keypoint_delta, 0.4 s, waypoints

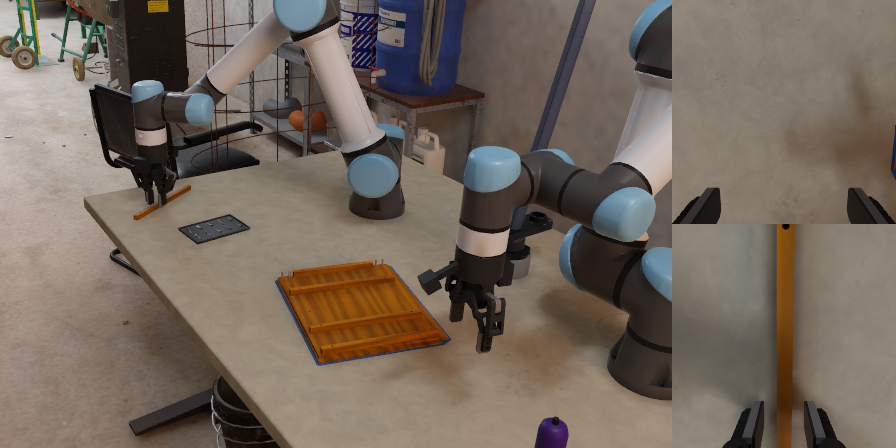R -438 754 1732, 1 100 0, 91 -1 -41, 30. L 238 637 977, 0 100 0, -32 0 95, 85. Camera 1547, 2 43 90, 100 -4 0

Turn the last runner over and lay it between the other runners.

R500504500496500503504501499 L499500500500499505503500496
